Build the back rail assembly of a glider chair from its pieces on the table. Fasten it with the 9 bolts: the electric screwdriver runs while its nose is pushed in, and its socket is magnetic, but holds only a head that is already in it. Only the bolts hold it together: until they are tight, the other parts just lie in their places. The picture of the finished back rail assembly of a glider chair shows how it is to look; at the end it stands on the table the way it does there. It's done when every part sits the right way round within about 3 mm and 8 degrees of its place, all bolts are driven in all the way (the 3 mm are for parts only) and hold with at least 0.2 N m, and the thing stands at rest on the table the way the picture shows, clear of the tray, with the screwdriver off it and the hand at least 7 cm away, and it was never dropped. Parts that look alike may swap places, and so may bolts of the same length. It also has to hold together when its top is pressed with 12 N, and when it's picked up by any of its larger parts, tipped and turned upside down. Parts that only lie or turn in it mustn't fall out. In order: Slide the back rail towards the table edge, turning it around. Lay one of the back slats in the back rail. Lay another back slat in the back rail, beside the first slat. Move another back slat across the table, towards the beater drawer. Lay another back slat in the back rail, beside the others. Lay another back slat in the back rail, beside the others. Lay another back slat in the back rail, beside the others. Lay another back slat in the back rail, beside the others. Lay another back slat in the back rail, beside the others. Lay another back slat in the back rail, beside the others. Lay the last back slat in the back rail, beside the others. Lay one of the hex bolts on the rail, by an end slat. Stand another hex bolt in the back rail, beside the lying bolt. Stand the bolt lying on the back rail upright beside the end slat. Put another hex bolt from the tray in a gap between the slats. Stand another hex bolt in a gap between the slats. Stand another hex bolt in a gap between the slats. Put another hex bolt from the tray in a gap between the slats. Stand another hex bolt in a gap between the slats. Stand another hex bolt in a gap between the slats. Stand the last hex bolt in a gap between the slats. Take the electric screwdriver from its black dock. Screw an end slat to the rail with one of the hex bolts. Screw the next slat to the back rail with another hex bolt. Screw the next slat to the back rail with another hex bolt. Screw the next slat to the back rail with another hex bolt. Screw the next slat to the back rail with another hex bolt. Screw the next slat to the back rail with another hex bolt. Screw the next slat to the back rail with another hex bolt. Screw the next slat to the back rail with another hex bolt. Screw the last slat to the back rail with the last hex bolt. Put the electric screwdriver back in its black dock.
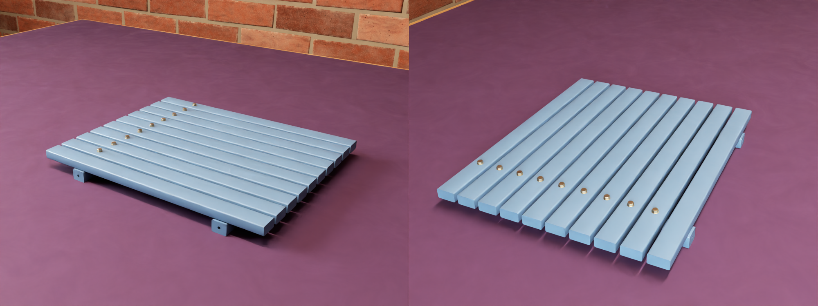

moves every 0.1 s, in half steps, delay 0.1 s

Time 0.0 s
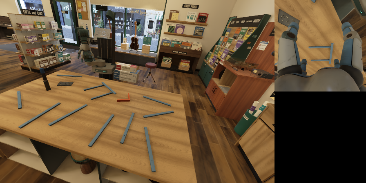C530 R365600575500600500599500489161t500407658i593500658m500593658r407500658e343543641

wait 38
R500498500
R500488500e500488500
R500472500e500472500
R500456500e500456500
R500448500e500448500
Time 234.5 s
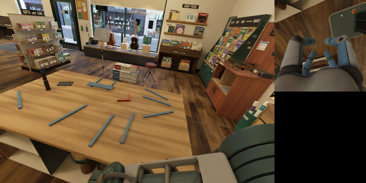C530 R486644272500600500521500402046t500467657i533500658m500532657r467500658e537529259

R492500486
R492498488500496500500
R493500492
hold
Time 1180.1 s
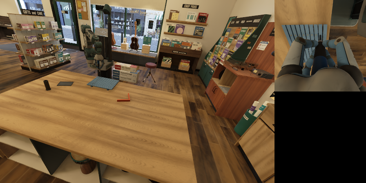C530 R394629596499600500585501552026t500477656i523500655m500522656r479500656e348531641

R500502500t499515492i474499485m494476486r528499483
R500504500t499515493i474499485m494476486r528499483
Rt499515493i474499485m494476486r528499483
R500502500t499515493i474499485m494476486r528499483
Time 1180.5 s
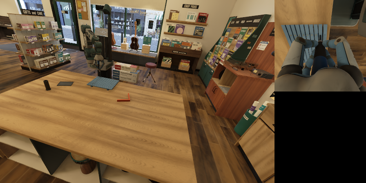C530 R394630596499600500585501552026t500477656i523500655m500522656r479500656e349531640

R500502500t499515493i474499485m494476486r528499483
Rt499515493i474499485m494476486r528499483
Rt499515493i474499485m494476486r528499483
Rt499515493i474499485m494476486r528499483
Rt499515493i474499485m494476486r528499483
Rt499515493i474499485m494476486r528499483
Rt499515493i474499485m494476486r528499483
Rt499515493i474499485m494476486r528499483
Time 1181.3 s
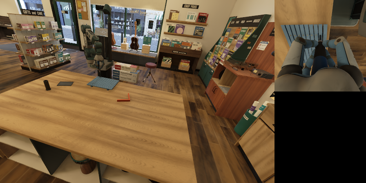C530 R394630596499600500585501552026t500477656i523500655m500522656r479500656e349531640

Rt499515493i474499485m494476486r528499483
Rt499515493i474499485m494476486r528499483
Rt499515493i474499485m494476486r528499483
Rt499515493i474499485m494476486r528499483
Rt499515493i474499485m494476486r528499483
R500502500t499515493i474499485m494476486r528499483
R500504500t499515493i474499485m494476486r528499483
R500506500t499515492i474499485m494476486r528499483
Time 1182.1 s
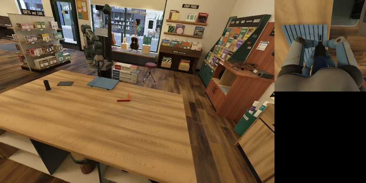C530 R394631596499600500585501552026t500477656i523500655m500522656r479500656e349531640

R500506500t499515492i474499485m494476486r528499483
R500504500t499515493i474499485m494476486r528499483
R498504500t499515493i474499485m494476486r528499483
R498506500t499515493i474499485m494476486r528499483
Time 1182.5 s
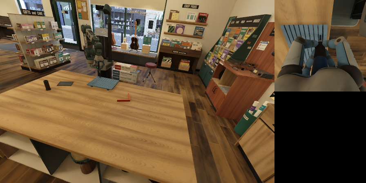C530 R394632595499600500585501552025t500477656i523500655m500522656r479500656e350531639

R500506500t499515493i474499485m494476486r527499484
Rt499515493i474499485m494476486r527499484
R500506500t499515493i474499485m494476486r527499483
Rt499515493i474499485m494476486r528499483
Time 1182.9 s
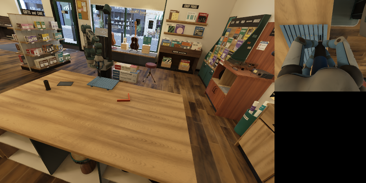C530 R394632595499600500585501552025t500477656i523500655m500522656r479500656e350531639

Rt499515493i474499485m494476486r528499483
R500506500t499515492i474499485m494476486r527499483
Rt499515493i474499485m494476486r527499484
R498506500t499515493i474499485m494476486r527499483
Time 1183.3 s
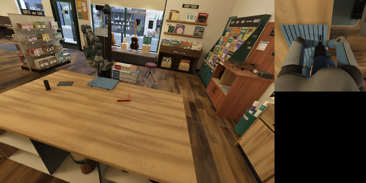C530 R394633595499600500585501552025t500477656i523500655m500522656r479500656e350531639

Rt499515493i474499485m494476486r528499483
R500506500t499515493i474499485m494476486r527499483
Rt499515493i474499485m494476486r527499484
R500506500t499515493i474499485m494476486r527499484
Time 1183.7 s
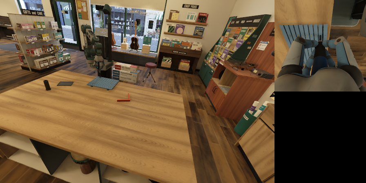C530 R394633596499600500585501552025t500477656i523500655m500522656r479500656e350531639

Rt499515493i474499485m494476486r528499483
R498508500t499515493i474499485m494476486r528499483
Rt499515493i474499485m494476486r527499483
Rt499515493i474499485m494476486r527499484
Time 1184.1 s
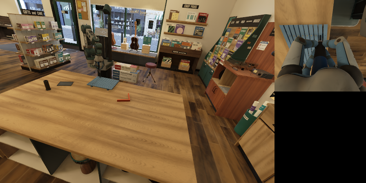C530 R394633596499600500585501552025t500477656i523500655m500522656r479500656e350531639

Rt499515493i474499485m494476486r527499484
Rt499515493i474499485m494476486r528499483
Rt499515493i474499485m494476486r528499483
R500508500t499515493i474499485m494476486r527499484
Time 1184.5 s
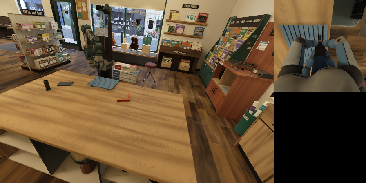C530 R394633596499600500585501552025t500477656i523500655m500522656r479500656e350531639

Rt499515493i474499485m494476486r527499484
Rt499515493i474499485m494476486r528499483
Rt499515493i474499485m494476486r528499483
Rt499515493i474499485m494476486r527499483
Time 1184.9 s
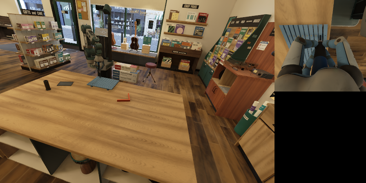C530 R394634595499600500585501552025t500477656i523500655m500522656r479500656e350531639

Rt499515493i474499485m494476486r527499484
Rt499515493i474499485m494476486r528499483
Rt499515493i474499485m494476486r528499483
Rt499515493i474499485m494476486r527499483
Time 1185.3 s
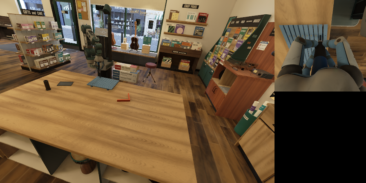C530 R394634595499600500585501552025t500477656i523500655m500522656r479500656e350531639

Rt499515493i474499485m494476486r527499484
Rt499515493i474499485m494476486r528499483
Rt499515493i474499485m494476486r528499483
Rt499515493i474499485m494476486r528499483
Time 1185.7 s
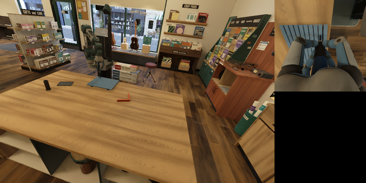C530 R394634595499600500585501552025t500477656i523500655m500522656r479500656e351531639

Rt499515493i474499485m494476486r527499484
Rt499515493i474499485m494476486r527499484
R498506500t499515493i474499485m494476486r528499483
Rt499515493i474499485m494476486r528499483
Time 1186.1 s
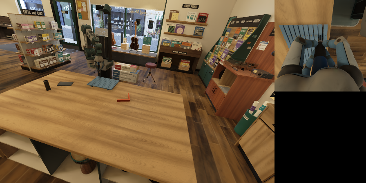C530 R394634595499600500585501552025t500477656i523500655m500522656r479500656e351531639

Rt499515493i474499485m494476486r527499483
R498508500t499515493i474499485m494476486r527499484
Rt499515493i474499485m494476486r528499483
Rt499515493i474499485m494476486r528499483
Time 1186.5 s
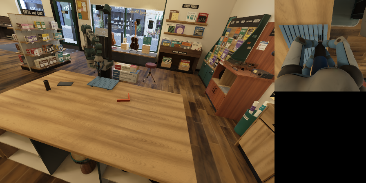C530 R394634596499600500585501552025t500477656i523500655m500522656r479500656e351531639

Rt499515493i474499485m494476486r527499484
Rt499515493i474499485m494476486r527499484
R500508500t499515493i474499485m494476486r527499483
Rt499515493i474499485m494476486r528499483
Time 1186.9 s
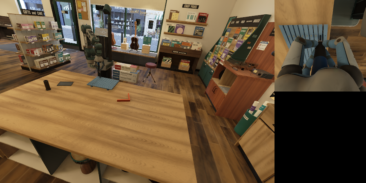C530 R394634596499600500585501552025t500477656i523500655m500522656r479500656e351531638

Rt499515493i474499485m494476486r528499483
R498506500t499515493i474499485m494476486r527499483
Rt499515493i474499485m494476486r527499484
Rt499515493i474499485m494476486r527499484
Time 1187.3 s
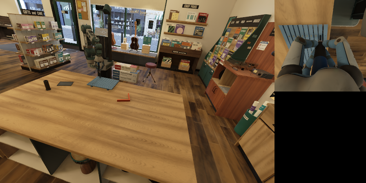C530 R394634595499600500585501552025t500477656i523500655m500522656r479500656e351531638

R498508500t499515493i474499485m494476486r528499483
Rt499515493i474499485m494476486r528499483
Rt499515493i474499485m494476486r527499484
Rt499515493i474499485m494476486r527499484
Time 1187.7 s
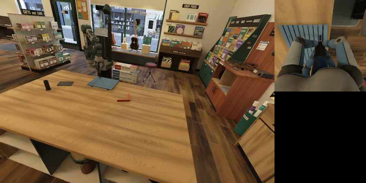C530 R394635596499600500585501553025t500477656i523500655m500522656r479500656e351531638

Rt499515493i474499485m494476486r526499484
Rt499515493i474499485m494476486r527499484
R500508498t499515493i474499485m494476486r528499483
Rt499515493i474499485m494476486r527499483
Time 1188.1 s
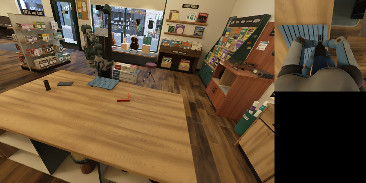C530 R394635596499600500585501553025t500477656i523500655m500522656r479500656e351531638

Rt499515493i474499485m494476486r527499483
R498508500t499515493i474499485m494476486r528499483
Rt499515493i474499485m494476486r527499484
Rt499515493i474499485m494476486r527499484
Rt499515493i474499485m494476486r527499484
Rt499515493i474499485m494476486r527499484
Rt499515493i474499485m494476486r527499484
Rt499515493i474499485m494476486r527499484
Rt499515493i474499485m494476486r527499484
Rt499515493i474499485m494476486r527499484
Rt499515493i474499485m494476486r527499484
Rt499515493i474499485m494476486r527499484
Rt499515493i474499485m494476486r527499484
Rt499515493i474499485m494476486r527499484
Rt499515493i474499485m494476486r527499484
Rt499515493i474499485m494476486r527499484
Rt499515493i474499485m494476486r527499484
R498506500t499515493i474499485m494476486r527499484
R498502500t499515493i474499485m494476486r527499484e496500491
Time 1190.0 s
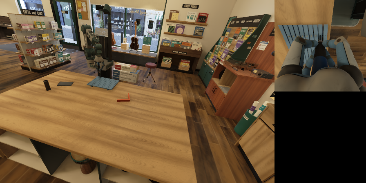C530 R394635595499600500585501552025t500477656i523500655m500522656r479500656e351531638

R498500500t499515493i474499485m494476486r527499484
R498496499t499515493i474499485m494476486r527499484
R498494500t499515493i474499485m494476486r527499484
R498494500t499515493i474499485m494476486r528499483
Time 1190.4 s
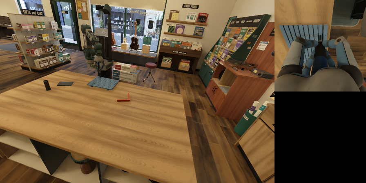C530 R394634595499600500585500552025t500477656i523500655m500522656r479500656e350531638

R498490500t499515493i474499485m494476486r528499483
R500486500t499515493i474499485m494476486r528499483
R500488500t499515493i474499485m494476486r528499483
R502494500t499515493i474499485m494476486r528499483
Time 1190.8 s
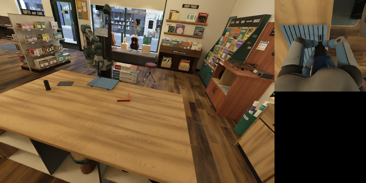C530 R394632595499600500585501552026t500477656i523500655m500522656r479500656e349531639

R500496500t499515493i474499485m494476486r528499483
Rt499515493i474499485m494476486r528499483
Rt499515493i474499485m494476486r528499483
Rt499515493i474499485m494476486r528499483
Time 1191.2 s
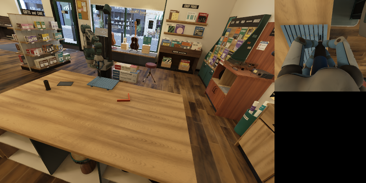C530 R394631595499600500585501552026t500477656i523500655m500522656r479500656e348531639

Rt499515493i474499485m494476486r528499483
Rt499515493i474499485m494476486r528499483
Rt499515493i474499485m494476486r528499483
Rt499515493i474499485m494476486r528499483
Rt499515493i474499485m494476486r528499483
Rt499515493i474499485m494476486r528499483
Rt499515492m494476486
Rt499515492m494476486
Rt499515493i474499485m494476486r528499483
Rt499515493i474499485m494476486r528499483
R504498499t499515493i474499485m494476486r528499483
R517498496t499515493i474499485m494476486r528499483
R537498493t499515493i474499485m494476486r528499483
R562498486t499515493i474499485m494476486r528499483
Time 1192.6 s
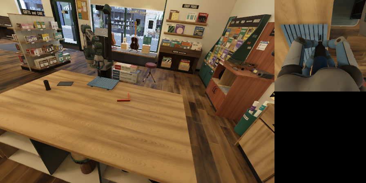C530 R395631595499600500585501552025t500477656i523500655m500522656r479500656e350531638

R582496481t499515492m494476486
R590496481t499515493i474499485m494476487r528499483
R590496481t499515493i474499485m494476486r528499483
R590496479t499515493i474499485m494476486r528499483
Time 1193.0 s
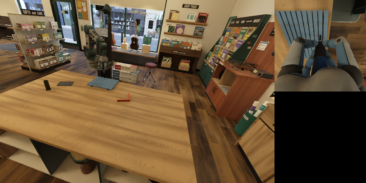C530 R411631591499600500585501552025t500477656i523500655m500522656r479500656e362531631

R584498481t499515493i474499485m494476486r528499483
R567498487t499515493i474499485m494476486r528499483
R546498492t499515492m494476486
R522496496t499515492m494476486
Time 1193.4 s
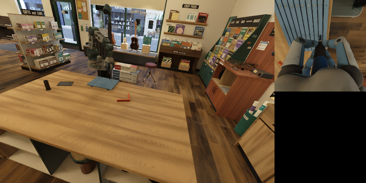C530 R430631587499600501585501552025t500477656i523500655m500522656r479500656e378534624

Rt499515493i474499485m494476486r528499483
Rt499515493i474499485m494476486r528499483
R498498500t499515493i474499485m494476486r528499483
Rt499515493i474499485m494476486r528499483
